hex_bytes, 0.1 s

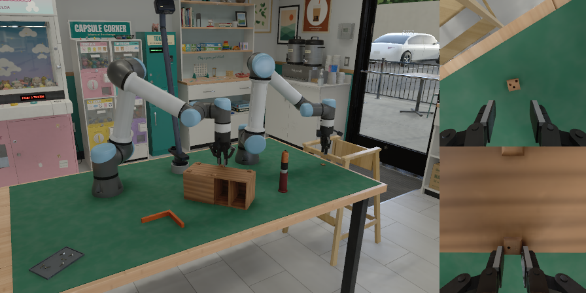R 15 590 1543, 0 100 0, -93 0 36, 20. L 616 662 1912, 0 100 0, 1 0 -100, 40. Camera 758, 0 32 95, 100 0 0

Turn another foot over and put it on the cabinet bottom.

7FD80180B800800800D53800800800800800800878
